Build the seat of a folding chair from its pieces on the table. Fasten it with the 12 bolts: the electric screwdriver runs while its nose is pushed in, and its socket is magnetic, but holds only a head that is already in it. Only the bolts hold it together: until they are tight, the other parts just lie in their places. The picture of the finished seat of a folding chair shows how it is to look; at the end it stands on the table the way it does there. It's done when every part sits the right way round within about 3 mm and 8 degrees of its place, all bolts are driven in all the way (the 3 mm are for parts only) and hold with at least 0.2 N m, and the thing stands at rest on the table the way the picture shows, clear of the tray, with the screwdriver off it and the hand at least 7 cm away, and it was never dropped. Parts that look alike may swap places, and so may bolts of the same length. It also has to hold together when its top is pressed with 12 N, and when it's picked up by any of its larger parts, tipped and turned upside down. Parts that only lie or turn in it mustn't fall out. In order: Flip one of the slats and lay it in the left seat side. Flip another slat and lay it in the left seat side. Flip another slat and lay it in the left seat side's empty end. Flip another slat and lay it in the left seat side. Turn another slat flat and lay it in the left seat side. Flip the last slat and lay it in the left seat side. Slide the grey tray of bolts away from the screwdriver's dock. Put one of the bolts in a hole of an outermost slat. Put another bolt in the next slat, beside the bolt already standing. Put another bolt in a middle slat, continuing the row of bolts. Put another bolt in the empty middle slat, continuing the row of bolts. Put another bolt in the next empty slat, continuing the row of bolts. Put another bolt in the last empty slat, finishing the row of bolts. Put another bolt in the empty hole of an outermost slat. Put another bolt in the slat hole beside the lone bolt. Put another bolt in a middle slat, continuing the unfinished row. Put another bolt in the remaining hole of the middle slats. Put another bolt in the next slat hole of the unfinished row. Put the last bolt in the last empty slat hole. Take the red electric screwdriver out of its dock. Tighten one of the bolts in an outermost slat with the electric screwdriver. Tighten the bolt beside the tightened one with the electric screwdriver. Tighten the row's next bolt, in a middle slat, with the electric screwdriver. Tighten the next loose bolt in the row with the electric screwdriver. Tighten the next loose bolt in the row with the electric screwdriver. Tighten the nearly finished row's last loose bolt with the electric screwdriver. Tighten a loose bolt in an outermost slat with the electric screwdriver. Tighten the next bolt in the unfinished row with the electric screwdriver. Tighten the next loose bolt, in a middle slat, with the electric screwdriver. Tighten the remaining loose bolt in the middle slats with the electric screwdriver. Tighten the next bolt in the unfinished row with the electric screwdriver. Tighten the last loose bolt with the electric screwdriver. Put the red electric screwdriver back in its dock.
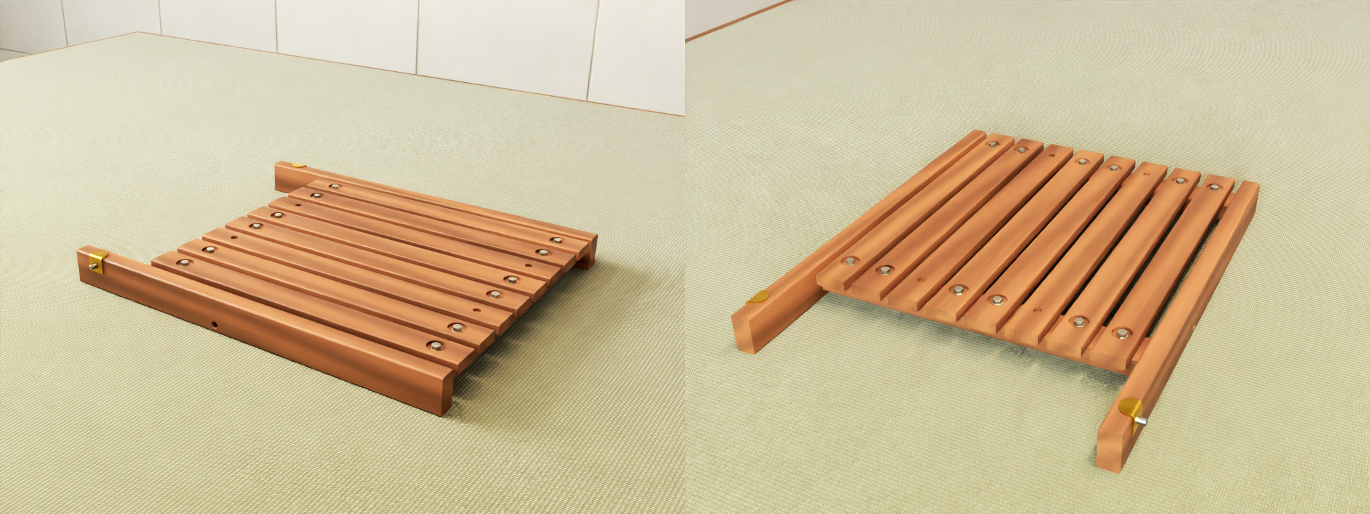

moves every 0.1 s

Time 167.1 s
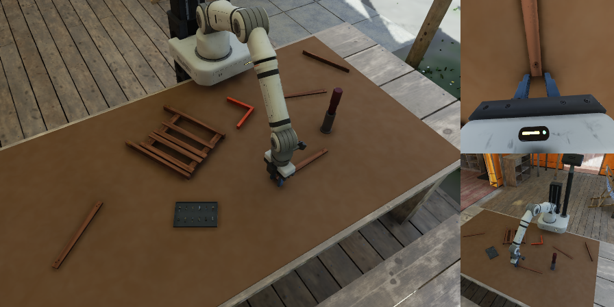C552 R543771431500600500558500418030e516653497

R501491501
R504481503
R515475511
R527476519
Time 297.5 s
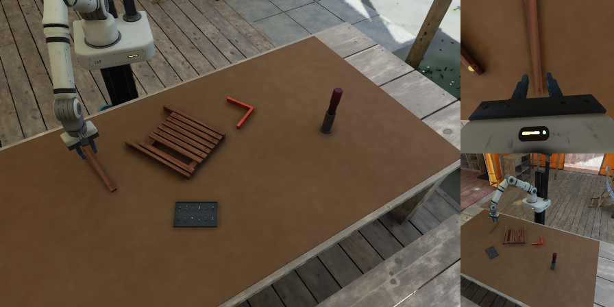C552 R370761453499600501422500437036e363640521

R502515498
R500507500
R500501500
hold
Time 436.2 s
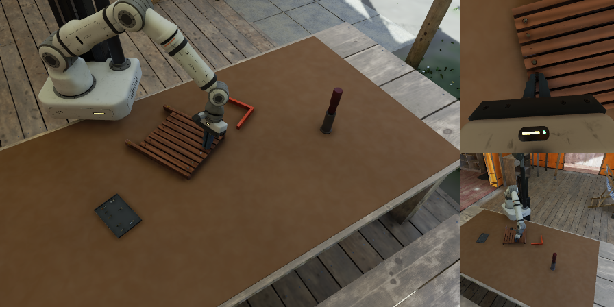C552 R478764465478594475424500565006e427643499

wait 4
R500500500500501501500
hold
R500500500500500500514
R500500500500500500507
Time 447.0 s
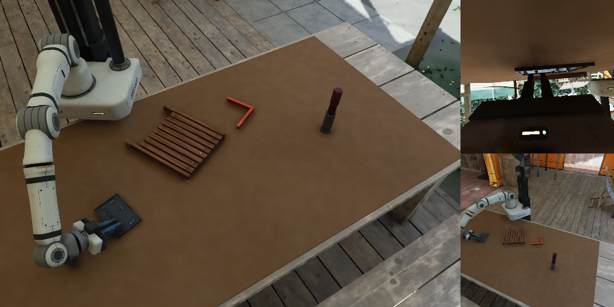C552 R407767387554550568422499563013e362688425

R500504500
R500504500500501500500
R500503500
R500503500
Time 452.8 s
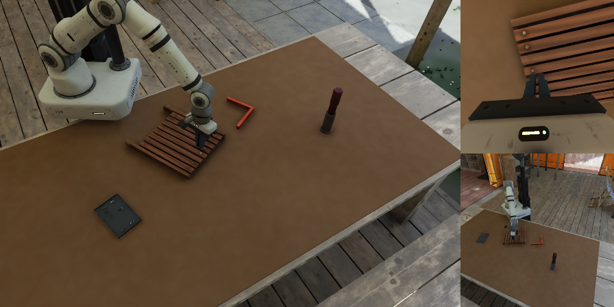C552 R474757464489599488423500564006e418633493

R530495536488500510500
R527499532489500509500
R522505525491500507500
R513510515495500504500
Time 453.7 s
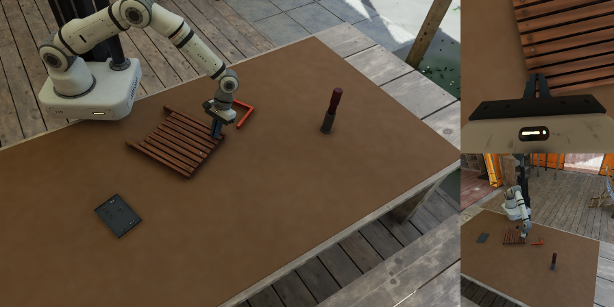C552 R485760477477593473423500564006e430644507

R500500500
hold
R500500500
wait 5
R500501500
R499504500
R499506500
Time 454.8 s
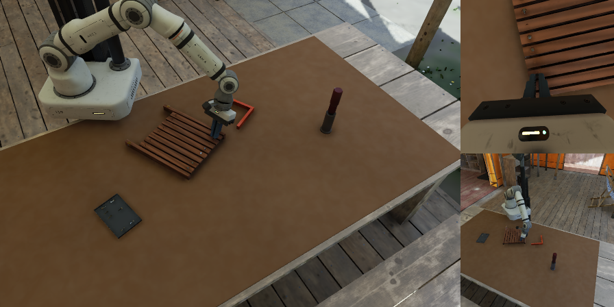C552 R485762477477593473423500564006e430645507

R500505500
R500504500
R500504500
R500504500
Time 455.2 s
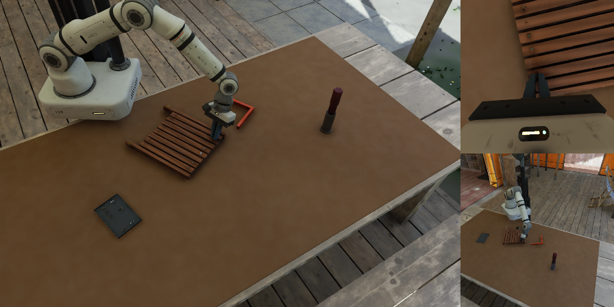C552 R485764477477593473423500564006e431646507

R500503500
R500502500
hold
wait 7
R500500500500500500514
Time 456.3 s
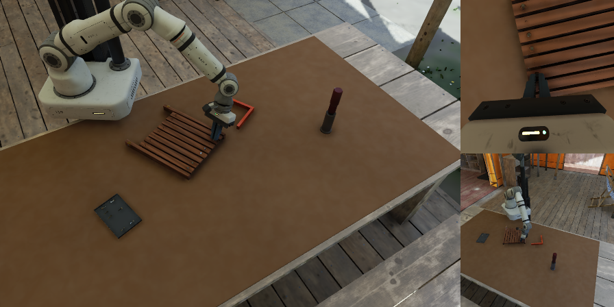C552 R485764477477593473423500564006e431647507

R500500500500500500504
hold
hold
hold
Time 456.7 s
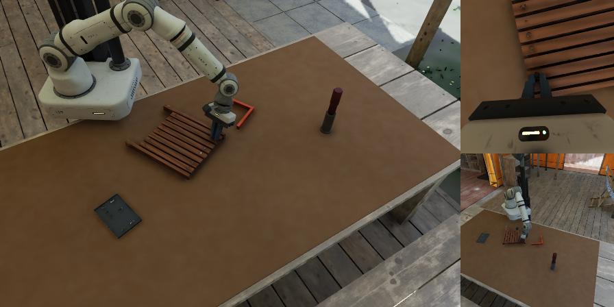C552 R485764477477593473423500564010e431647507

hold
hold
hold
hold
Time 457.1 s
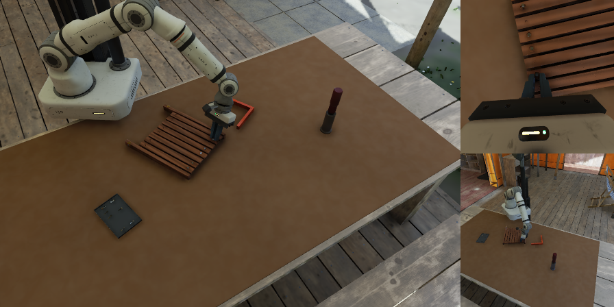C552 R485764477477593473423500564010e431647507

hold
hold
hold
hold
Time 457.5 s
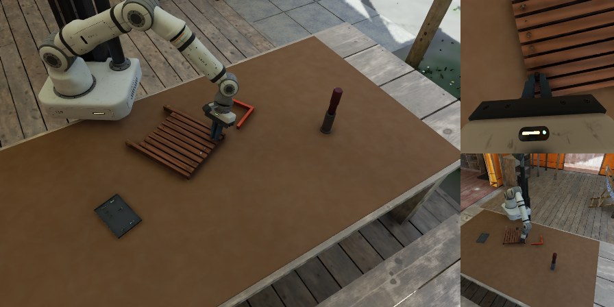C552 R485764477477593473423500564010e431647507

hold
hold
hold
hold
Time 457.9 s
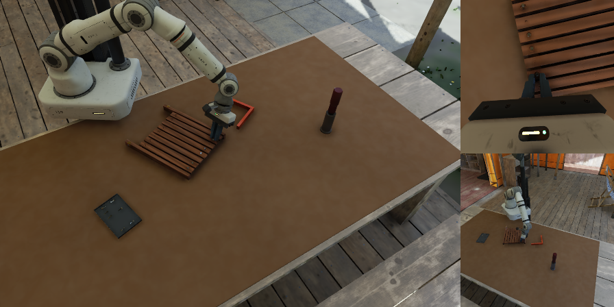C552 R485764477477593473423500564010e431647507

hold
hold
hold
hold
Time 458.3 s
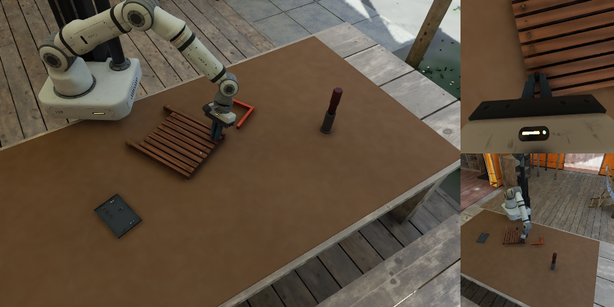C552 R485764477477593473423500564010e431647507

hold
hold
hold
hold
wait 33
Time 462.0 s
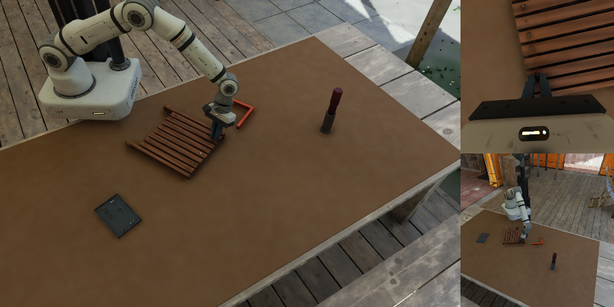C552 R485764477477593473423500564010e431647507

R499493499
R498485497501500499500
R490484487504501496500
R481491474508501493500
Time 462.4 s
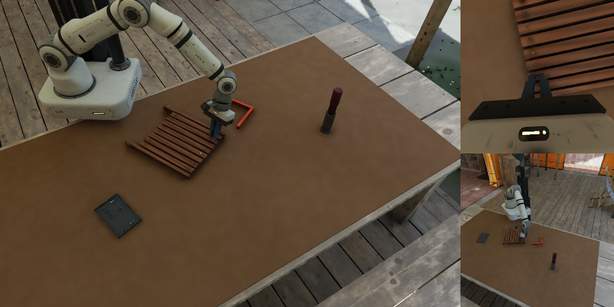C552 R484760475479595475423500564010e428642505

R473497465511501491500
R470500463512501490500
R469500463513501490500
R469500463513501489500
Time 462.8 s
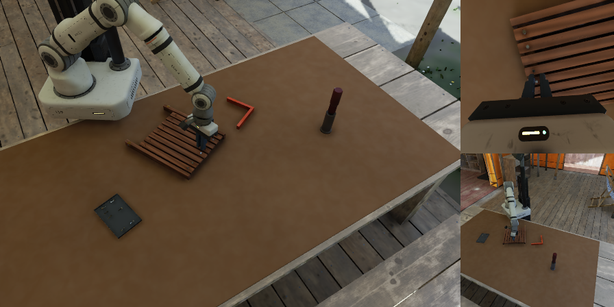C552 R471759460492599492424499565010e417634491

R470499462512501489500
R470498462512501490500
R471499463512501490500
R471501463513501489500
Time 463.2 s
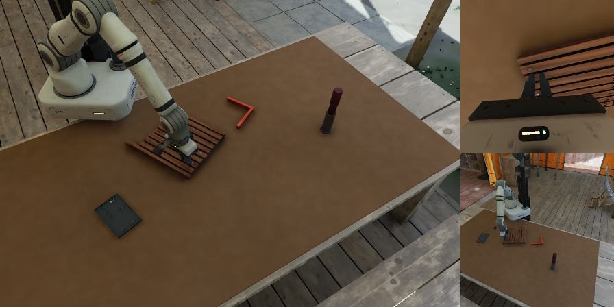C552 R459759444508599511425499567010e406631476

R471501463513501489500
R472500462512501489500
R472499463512501489500
R471499463512501489500
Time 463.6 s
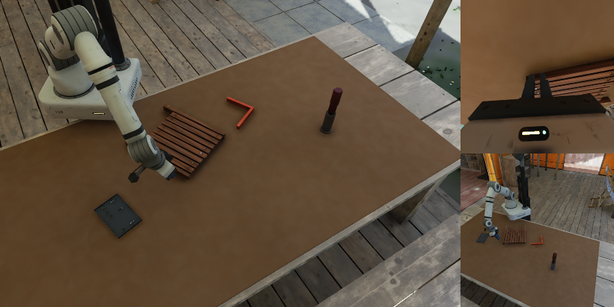C552 R448759430522594526426499568010e395635460

R470498462512501489500
R469498462512501489500
R469499461512501489500
R469499461511501489500
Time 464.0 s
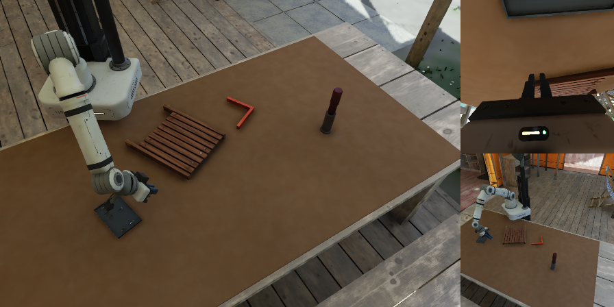C552 R434758412539581543427499569010e383644446

R470500461511501489500
R471500461512502489500
R471502461512502488500
R470503462512501488500
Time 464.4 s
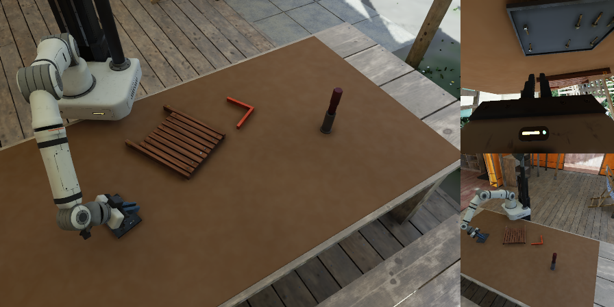C552 R421758395553565555429499570010e371661432

R473506467510501490500
R479512473508501492500
R487516483506501495500
R494519492503500497500
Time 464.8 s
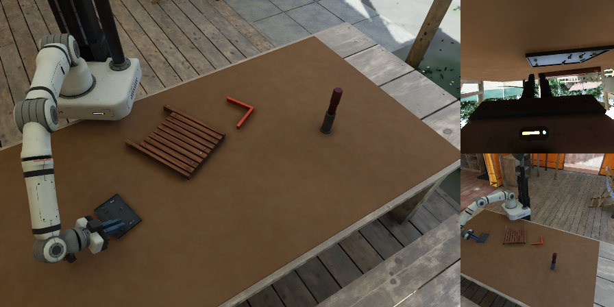C552 R412762383560552561429499571010e363684425

R499514498
hold
hold
hold
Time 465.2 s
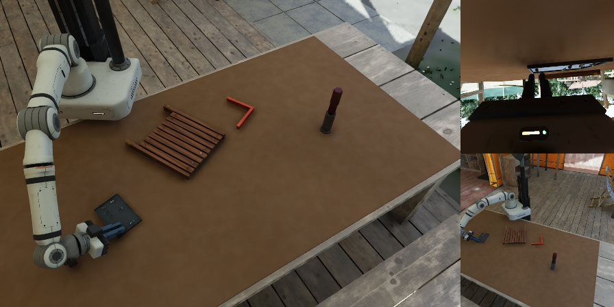C552 R411766382561550562429499570010e362688425

hold
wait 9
R499501500500501500500
R499503501500502500500
R499504502500502500500
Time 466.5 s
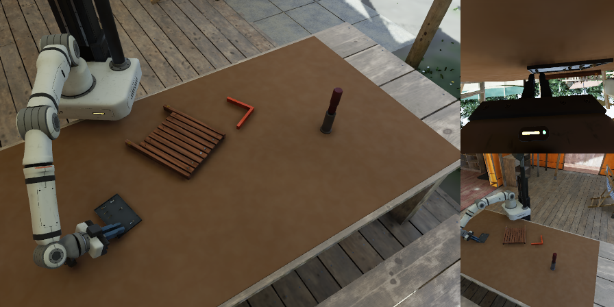C552 R411767382562550561430499571010e362688425

R499503502
R498502502
R498502501
R498502501
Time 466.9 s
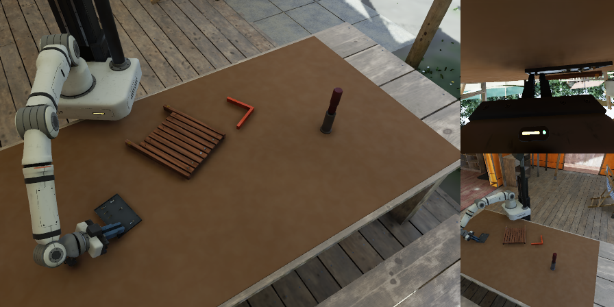C552 R411768383562550560431499572010e362687425

R499503501
R500503501
R500503500
R500503500
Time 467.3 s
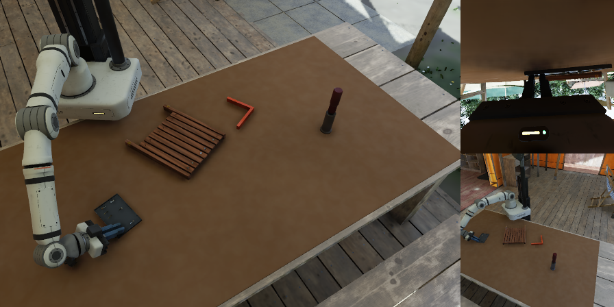C552 R410769383562550560431499572010e361688425

R500500500
hold
hold
hold
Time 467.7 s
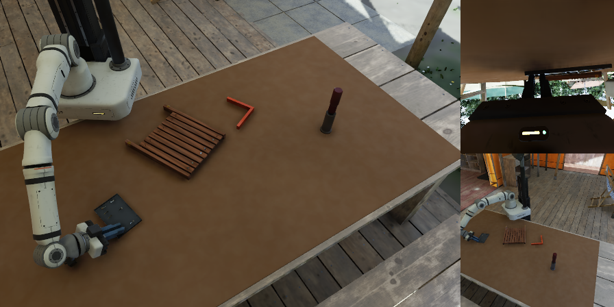C552 R410769383562550561431499572010e361688425

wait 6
R500500501500500500490
hold
R500500500
hold
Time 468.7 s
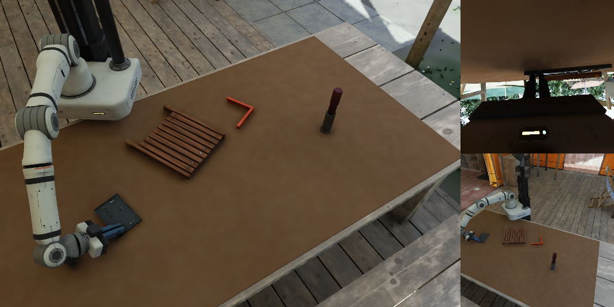C552 R410769383562550561431499572006e361688425

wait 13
R500499500
R501492501
R503483503499500501500
R511482512496500504500
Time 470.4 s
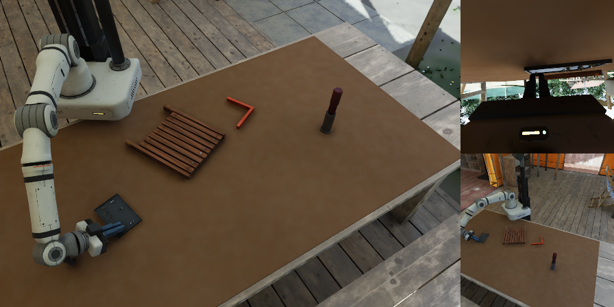C552 R411766384562550560431499572006e362684425

R520486524493500507500
R527490533491500510500
R528492536490500511500
R528493537490499511500
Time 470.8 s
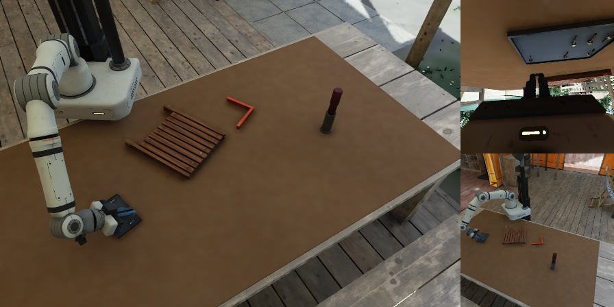C552 R421761396555564553431499573006e370662432

R528494537490499511500
R529494537490500511500
R529495538489500511500
R529497538489500511500
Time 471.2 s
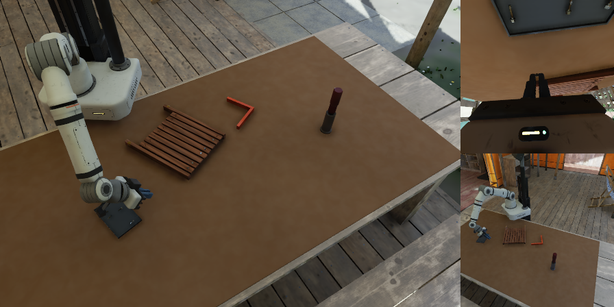C552 R432759410545578544431499572006e381644445

R530498538490500511500
R531499537490500511500
R530500537490500511500
R529501537490500511500
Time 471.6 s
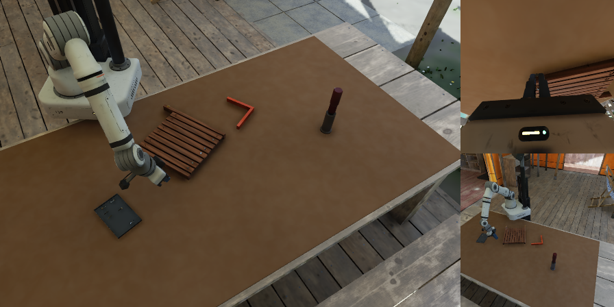C552 R446759428529591529431499573006e393635460

R529501537490500511500
R530500537489500511500
R530499537489500511500
R529498537490500511500
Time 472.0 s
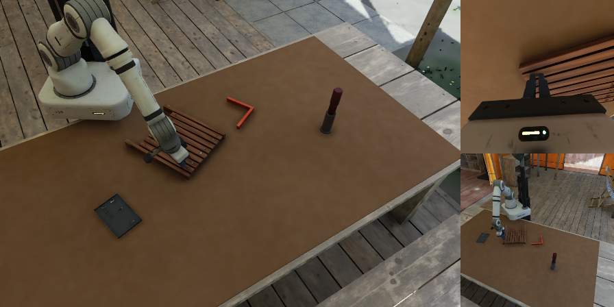C552 R459759444513598514431499573006e404631474

R528498537490500510500
R528498536490500510500
R528497536490500511500
R528496536490500511500
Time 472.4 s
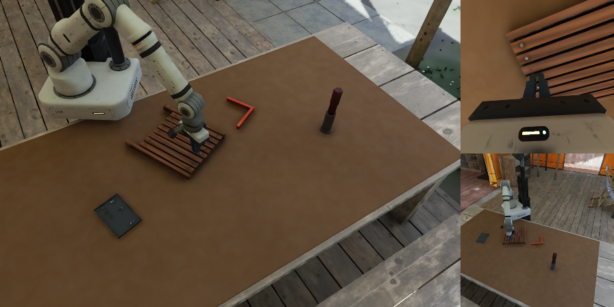C552 R470758459498600499431499572006e415632489

R528495536489500511500
R527495536489501511500
R527496536490501511500
R525500533491500509500
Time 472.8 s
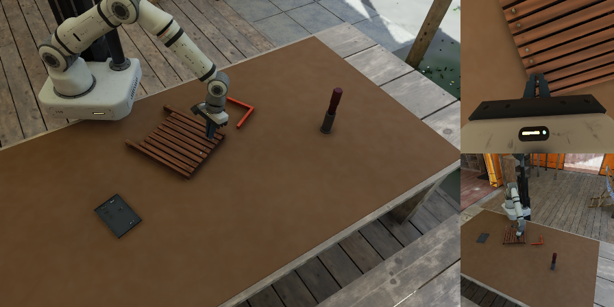C552 R481756472483598485432499573006e425639502

R522503527493500508500
R514508517495500505500
R506512508498500502500
R501509502
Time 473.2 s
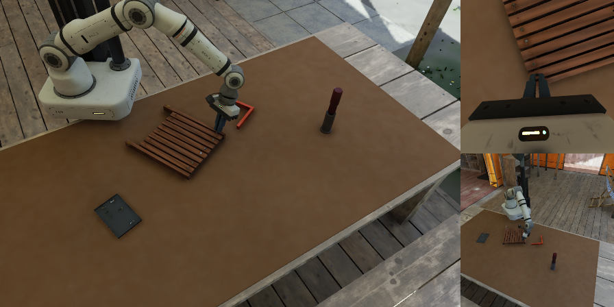C552 R489759482474593476432500573006e432647509

R501504500
hold
hold
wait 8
R500501500
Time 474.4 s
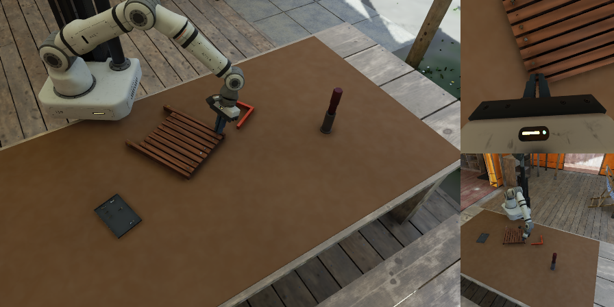C552 R489760482474594476432499573006e432648509

R500505500
R500506501
R499506501
R499504500
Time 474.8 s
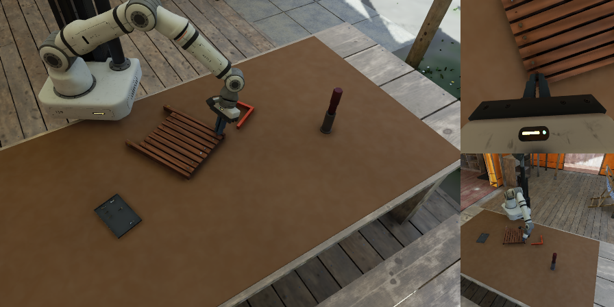C552 R489762483474594476432500573006e433649509

R500504500
R500503500
R500503500
R500502500
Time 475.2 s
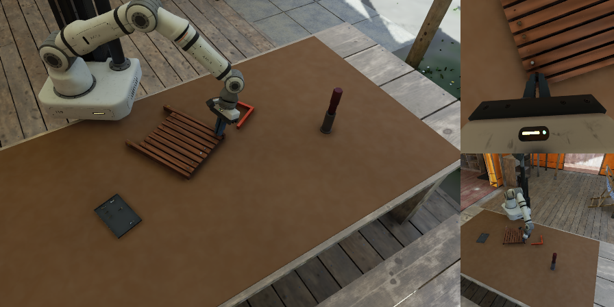C552 R489764483474594476432499573006e433650509

hold
hold
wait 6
R500500500500500500514
R500500500500500500504
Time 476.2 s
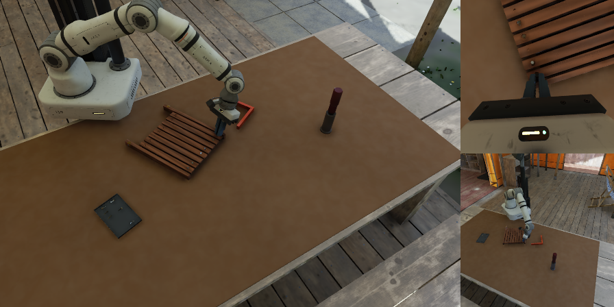C552 R489764483474594476432499573006e433650509

hold
hold
hold
hold
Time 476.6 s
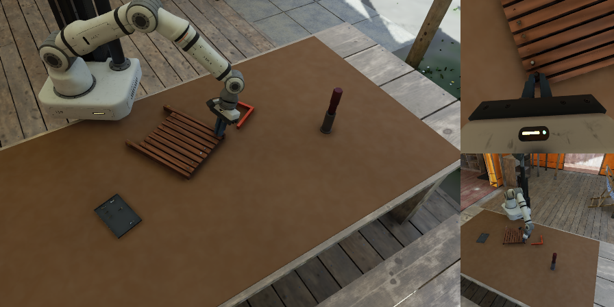C552 R489764483474594476432499573010e433650509

hold
hold
hold
hold
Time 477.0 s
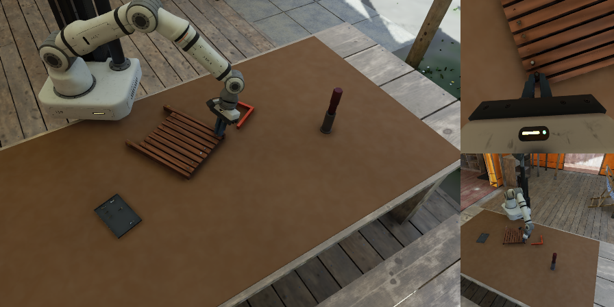C552 R489764483474594476432499573010e433650509

hold
hold
hold
hold
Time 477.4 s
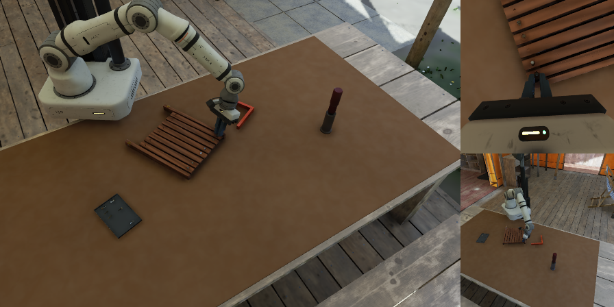C552 R489764483474594476432499573010e433650509

hold
hold
hold
hold
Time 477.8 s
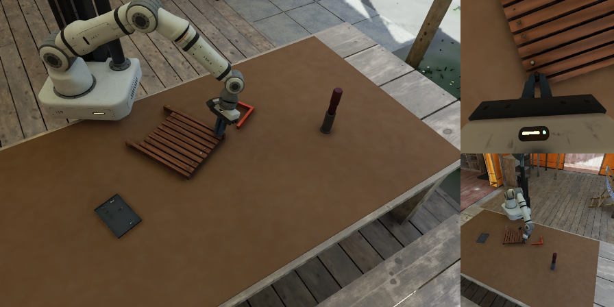C552 R489764483474594476432499573010e433650509

hold
hold
hold
hold
